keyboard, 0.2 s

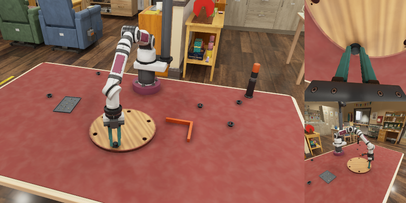R -147 689 751, -1 100 -8, 98 2 18, 21. Camera 724, 1 54 84, 100 -1 0

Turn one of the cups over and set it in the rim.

> d1 f3 x6
